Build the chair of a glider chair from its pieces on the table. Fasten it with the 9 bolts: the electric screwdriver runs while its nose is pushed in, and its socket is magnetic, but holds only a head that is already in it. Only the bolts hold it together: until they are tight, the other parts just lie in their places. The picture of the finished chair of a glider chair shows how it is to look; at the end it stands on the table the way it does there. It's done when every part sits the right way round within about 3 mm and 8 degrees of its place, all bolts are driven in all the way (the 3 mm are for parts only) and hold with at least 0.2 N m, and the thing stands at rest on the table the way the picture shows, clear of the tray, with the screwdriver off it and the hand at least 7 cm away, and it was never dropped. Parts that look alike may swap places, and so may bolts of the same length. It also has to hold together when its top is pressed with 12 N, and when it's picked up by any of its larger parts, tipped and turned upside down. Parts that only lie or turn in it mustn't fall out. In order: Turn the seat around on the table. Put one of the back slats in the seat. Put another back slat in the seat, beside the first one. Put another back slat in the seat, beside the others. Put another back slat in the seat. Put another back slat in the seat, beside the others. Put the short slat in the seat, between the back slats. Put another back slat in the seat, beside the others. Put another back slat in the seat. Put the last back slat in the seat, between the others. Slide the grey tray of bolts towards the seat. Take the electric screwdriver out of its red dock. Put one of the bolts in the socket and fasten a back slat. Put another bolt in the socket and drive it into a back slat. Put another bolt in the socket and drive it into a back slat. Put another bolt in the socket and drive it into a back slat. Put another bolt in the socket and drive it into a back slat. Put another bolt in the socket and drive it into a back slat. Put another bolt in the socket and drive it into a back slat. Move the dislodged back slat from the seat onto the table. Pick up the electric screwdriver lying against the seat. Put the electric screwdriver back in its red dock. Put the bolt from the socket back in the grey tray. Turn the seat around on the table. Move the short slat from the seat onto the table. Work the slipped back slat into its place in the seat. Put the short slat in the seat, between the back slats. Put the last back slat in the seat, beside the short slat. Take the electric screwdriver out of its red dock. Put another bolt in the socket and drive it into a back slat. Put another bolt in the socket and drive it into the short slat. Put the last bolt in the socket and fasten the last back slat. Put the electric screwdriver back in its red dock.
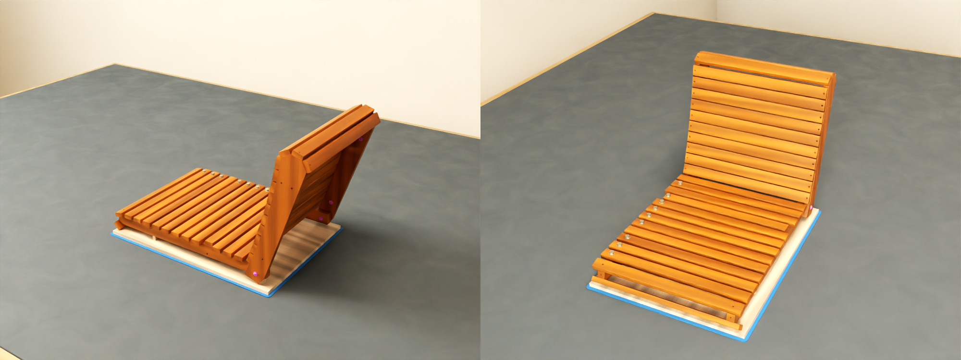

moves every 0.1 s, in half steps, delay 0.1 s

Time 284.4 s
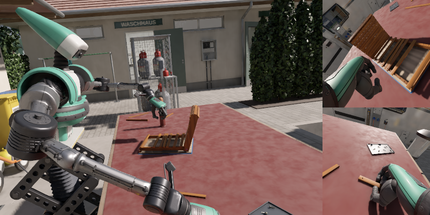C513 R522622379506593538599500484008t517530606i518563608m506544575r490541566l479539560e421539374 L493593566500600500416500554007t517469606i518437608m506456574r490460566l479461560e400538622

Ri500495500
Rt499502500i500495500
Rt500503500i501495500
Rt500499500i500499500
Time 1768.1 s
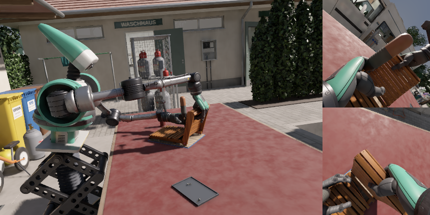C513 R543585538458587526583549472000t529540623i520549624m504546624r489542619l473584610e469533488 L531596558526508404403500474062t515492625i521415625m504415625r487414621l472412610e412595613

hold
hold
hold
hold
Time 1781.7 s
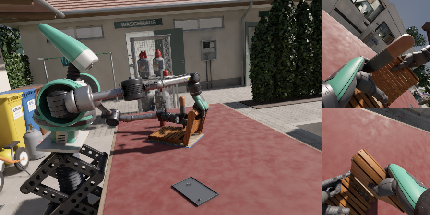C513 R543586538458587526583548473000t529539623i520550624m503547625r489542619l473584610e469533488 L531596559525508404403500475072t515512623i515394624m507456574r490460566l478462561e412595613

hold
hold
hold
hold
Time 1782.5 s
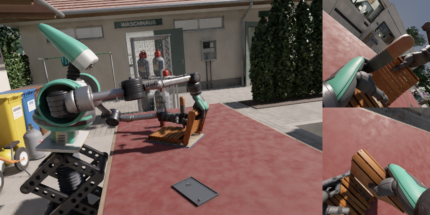C513 R543586538458587526583548473000t529539624i520550624m503547625r489542619l473584610e469533488 L531596559525508404403500475072t515512623i515395624m507456574r490460566l478462561e412595613

hold
hold
Ri499479489
Rt493542475
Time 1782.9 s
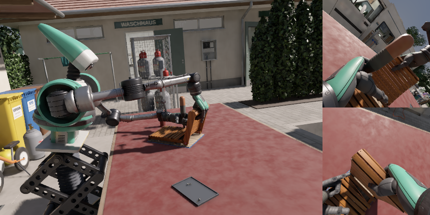C513 R543586538458587525583548473000t529539623i520550624m503546625r489542619l473584610e469533488 L531596559525508404403500475072t515512623i515395624m507456574r490460566l478462561e412595613

hold
hold
hold
hold
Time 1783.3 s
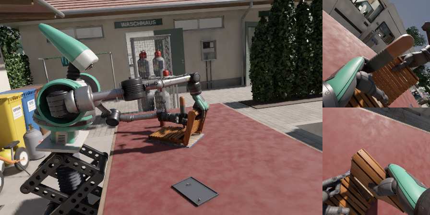C513 R543586538458587525583548473000t529539624i520550624m503547625r489542619l473584610e469533488 L531596559525508404403500475072t515512623i515395624m507456574r490460566l478462561e412595613

hold
hold
hold
Rt495543474
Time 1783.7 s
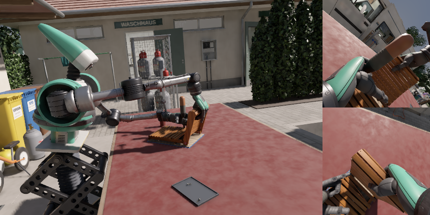C513 R543586538458587525583548473000t528539624i520550624m503547625r489542619l473584610e469533488 L531596559525508404403500475072t515512623i515395624m507456574r490460566l478462561e412595613

hold
hold
hold
hold
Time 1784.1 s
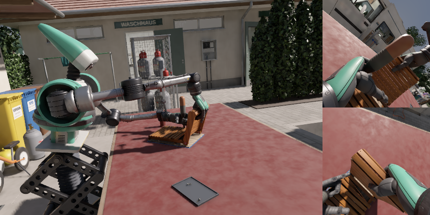C513 R543586538458587525583548473000t528538624i520549624m503546625r489542619l473584610e469533488 L531596559525508404403500475072t515512623i515395624m507456574r490460566l478462561e412595613

hold
hold
hold
hold
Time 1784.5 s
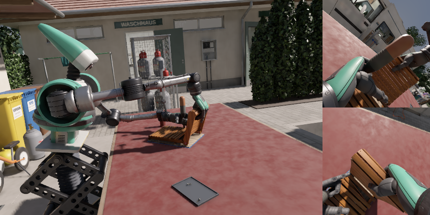C513 R543586538458587526583548473000t528539624i520549624m503547625r489542619l473584610e469533488 L531595559525508404403500475072t515512623i515395624m507456574r490460566l478462560e412595613

hold
hold
hold
hold
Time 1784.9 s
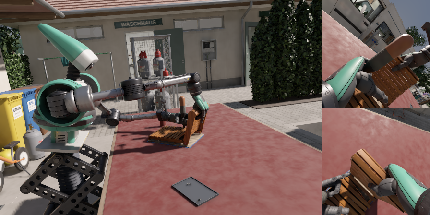C513 R543586538458587526583548473000t529539624i520549624m503547625r489542619l473584610e469533488 L531595559525508404403500475072t515512623i515395624m507456574r490460566l478462561e412595613

hold
hold
hold
hold
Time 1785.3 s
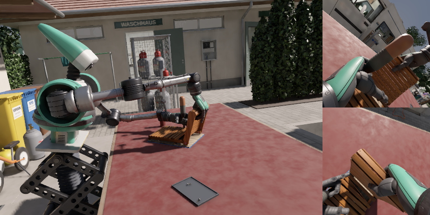C513 R543586538458587525583548472000t528538624i520549624m503546625r489542619l473584610e469533488 L531595559525508404403500475072t515512623i515395624m507456574r490460566l478462561e412595613

hold
hold
hold
Rm502491493r500502500
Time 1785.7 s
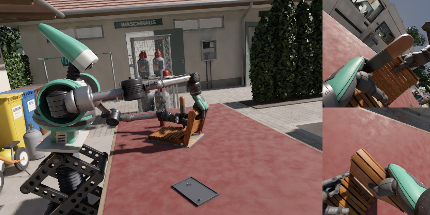C513 R543586538458587526583548473000t528538624i520549624m503546625r489542619l473584610e469533488 L531595560525508404403500475072t515512623i515395624m507456574r490460566l478462560e412595613

Rm502489493r500500501
hold
Rm501487493r500499500
Rr500498499
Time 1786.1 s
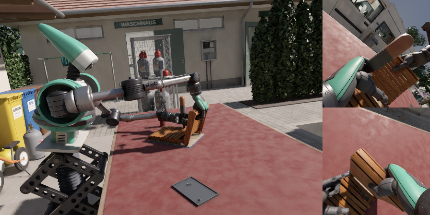C513 R543586538458587525583548473000t529539624i520549624m505548625r488543620l473584610e469533488 L531596560525508404403500475072t515512623i515395624m507456574r490460566l478462561e412595613

Rr500499499
hold
hold
hold
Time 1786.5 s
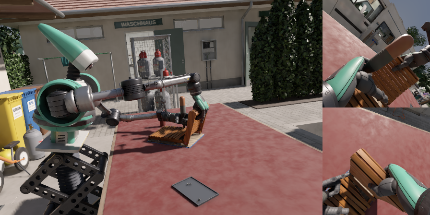C513 R543586538458587525583548472000t529538624i520549624m504547625r488542619l473584610e469533488 L531596560525508404403500474072t515512623i515395624m507456574r490460566l478462561e412595613

hold
hold
hold
Rm501490493r500501500
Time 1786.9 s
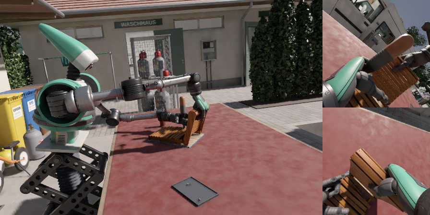C513 R543586538458587525583548472000t528538624i520550624m504547625r488542619l473584610e469533488 L531596560525508404403500474072t515512623i515395624m507456574r490460566l478462560e412595613

Rm501488492r500499500
hold
hold
hold
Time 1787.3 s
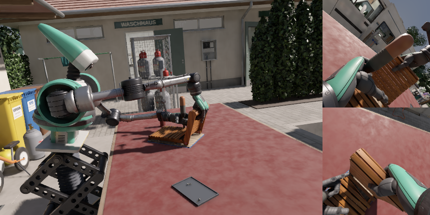C513 R543586538458587525583548472000t528538624i520549624m505548625r488542619l473584610e469533488 L531596560525508404403500475072t515512623i515395624m507456574r490460566l478462560e412595613

hold
hold
Rm500487493
hold
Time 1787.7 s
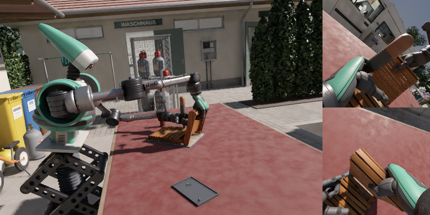C513 R543586538458587525583548472000t528538624i520549624m505548625r488542619l473584610e469533488 L531596560525508404403500474072t515512623i515395624m507456574r490460566l478462561e412595613

hold
hold
hold
hold
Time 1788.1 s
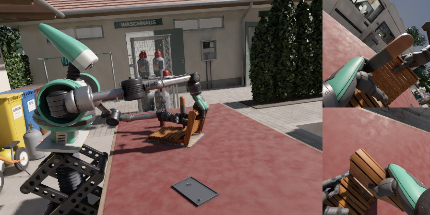C513 R543586538459587525583548472000t528537624i520549624m505548626r488542619l473584610e469533488 L531596560525508404403500474072t515512623i515395624m507456574r490460566l478462561e412595613

Ri499481490m501487492
Ri499480489
hold
hold
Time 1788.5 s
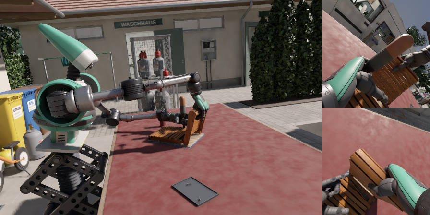C513 R543585538458587526583548472000t528538624i520549624m504547625r488542619l473584610e469533488 L531596560525508404403500474072t515512623i515395624m507456574r490460566l478462560e412595613

hold
hold
hold
hold
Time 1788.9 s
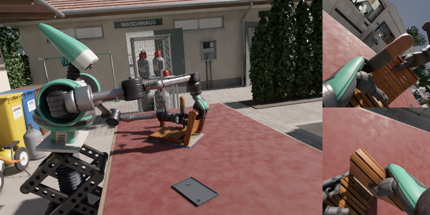C513 R543586538458587525583548473000t529538624i520549624m504547625r488542619l473584610e469533488 L531596560525508404403500474072t515512623i515395624m507456574r490460566l478462560e412595613

hold
hold
hold
hold
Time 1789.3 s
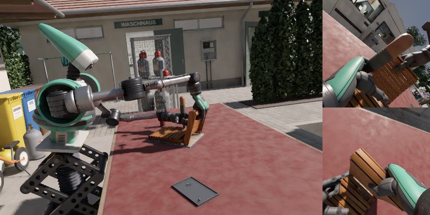C513 R543586538459587525584548473000t529538624i520549624m504547625r488542619l473584610e469533488 L531596560525508404403500475072t515512623i515395624m507456574r490460566l478462560e412595613

hold
hold
hold
hold
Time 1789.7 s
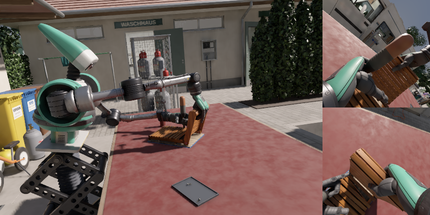C513 R543586538458587525584548473000t529538624i521549624m504547625r488542620l473584610e469533488 L531596560525508404403500475072t515512623i515395624m507456574r490460566l478462560e412595613

hold
hold
hold
hold
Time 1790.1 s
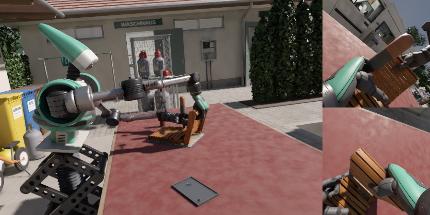C513 R543586538458587525584548473000t529538624i520549624m504547625r488542619l473584610e469533488 L531596560525508404403500475072t515512623i515395624m507456574r490460566l478462560e412595613

hold
Rm502488493
hold
hold
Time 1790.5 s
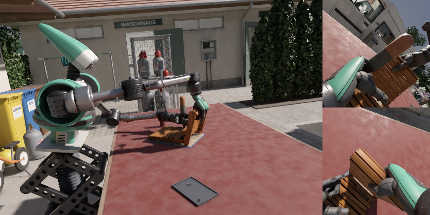C513 R543586538458587525583548473000t529538624i520549624m504547625r488542620l473584610e469533488 L531596560525508404403500475072t515512623i515395624m507456574r490460566l478462560e412595613

hold
hold
hold
hold
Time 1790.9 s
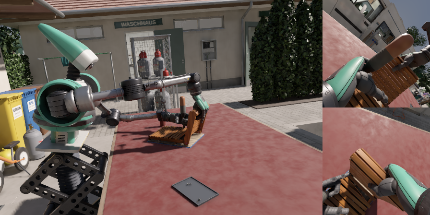C513 R543586538458587526583548473000t529539624i520549624m503547625r488543620l472584610e469533488 L531596560525508404403500475072t515512623i515395624m507456574r490460566l478462560e412595613

hold
Lt500499500i500505501
L496500502t500494502i500512502
L491500506t500489501i500516498
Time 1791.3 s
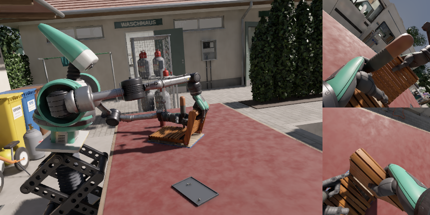C513 R543586538458587525583548473000t529538624i520549624m503547625r488543620l472584610e469533488 L531596560525508404403500474071t515512623i515396624m507456574r490460566l478462560e412595613

L487498508t500486500i500514494
L485498512t500488498i500512487
Rr501499499 L488498511t500491494i501511485
Lt500490487i501510489
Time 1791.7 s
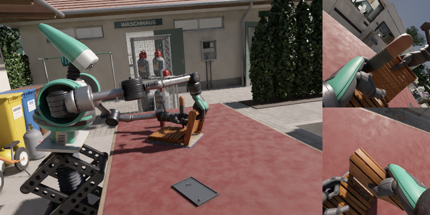C513 R542586538458587525584548473000t529539624i520550624m503547625r488543620l472584610e469533488 L530595560525508403403500475047t515497624i515416619m507456574r490460567l478461561e411595613

Lt501489485i502510495
Lt501489488i501509499
Lt501489494i501512500
Lt501490498i501512500
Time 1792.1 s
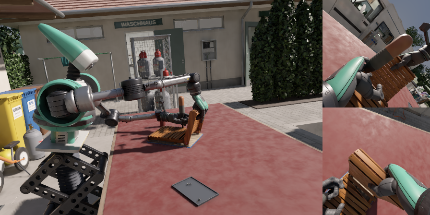C513 R542586539458587525584548473000t529539624i520549624m503547625r489543619l473584610e469533488 L529595560525507403403500475027t516484609i517429608m507456574r490460567l478461561e410595614

Lt501489499i501505500
Li501506499
Lt501494500i501506499
Lt500494500
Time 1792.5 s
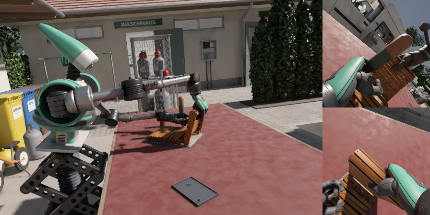C513 R542586539458587525584548473000t529538624i520549624m503547625r489543619l473584610e469533488 L529595560525507403403500475010t517472607i518436609m507457573r490460566l478461561e410595614

Lt500500499i501505498
Lt500493495i502513493m499499498r500500497l501500497
Lt502484490i504521487m500500497
Lt502481489i504521486m500500497r500500497l502500497
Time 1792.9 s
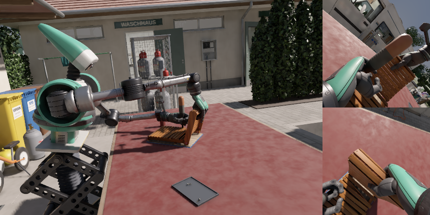C513 R542586539458587525584548473000t529538624i520549624m503547625r489543619l473584610e469533488 L529595560525507403403500475003t518467605i519441607m507457572r490460566l478461561e410595614

Lt502487494i503515491m500500497r500500497
Rt493543474 Lt499508505i498494504m499499499r500500499l501500499
Lt500504504i499494503m499498505r500500501
Lt500504504
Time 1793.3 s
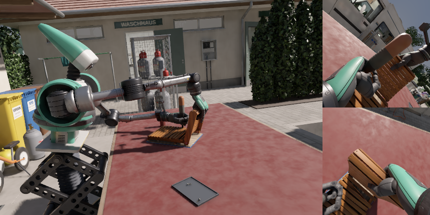C513 R542586539458587525584548473000t530538624i520549624m503547625r489543619l473584610e469533488 L529595560525507403403500475000t518461602i520447605m507458569r490460565l478462560e410595614

Rr500499500
hold
Rt494544474 Li499500500
Rr500498499
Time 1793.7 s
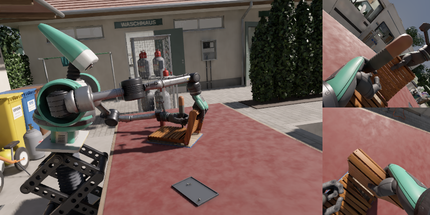C513 R542586539458587525584548473000t529538624i520548624m503547625r488543620l473584610e469533488 L529595560525507403403500475001t518465606i519441608m507456574r490460566l478462561e410595614

hold
hold
hold
hold
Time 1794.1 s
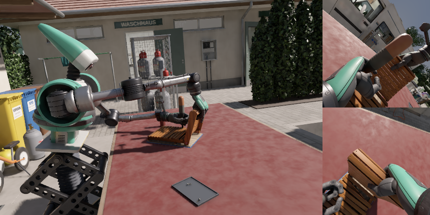C513 R542586539458587525584548473000t529537624i520548623m503547625r488543620l473584610e469533488 L529595560525507403403500475002t518465606i519441608m507456574r490460566l478462561e410595614

Rt494544474r501498499
Rm502489493r501499499
hold
hold
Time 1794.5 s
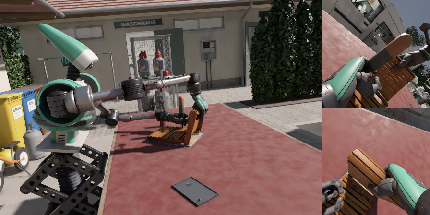C513 R542586539458587525584548473000t529537624i520548623m503546625r488543620l473584610e469533488 L529595560525508403403500475002t518465606i519441608m507456574r490460567l478462561e410595614

hold
hold
hold
hold
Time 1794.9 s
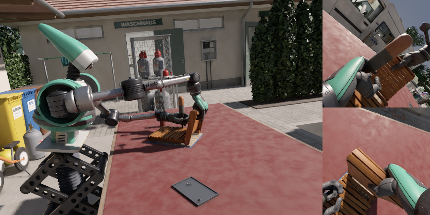C513 R542586538458587525584548473000t529537624i520547623m505547625r489543619l473584610e469533488 L529595560525507403403500475002t518465606i519441608m507456574r490460567l478462561e410595614

hold
hold
hold
Rr500499500
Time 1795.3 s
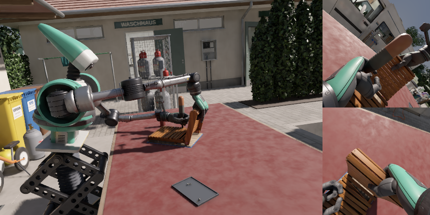C513 R543586538459587525584547473000t528537624i520548623m505546625r489543619l473584610e469533488 L529595560525507403403500475002t518465606i519441608m507456574r490460567l478462560e410595614

hold
hold
hold
Rr500498499
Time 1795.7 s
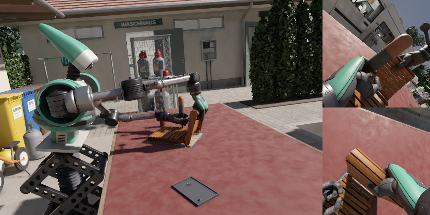C513 R543585538459587525584548473000t528537624i520548623m505546625r488544620l473584610e469533488 L529595560525508403403500475002t518465606i519441608m507456574r490460567l478462561e410595614

hold
hold
hold
hold
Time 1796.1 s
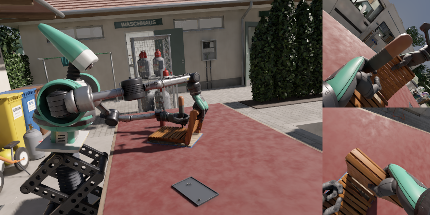C513 R543586538459587525584547473000t529537624i520548623m505546625r488544620l473584610e469533488 L529595561525508403403500475002t518465606i519441608m507456574r490460567l478462561e410595614

hold
hold
Rt493545474
Rt494545474
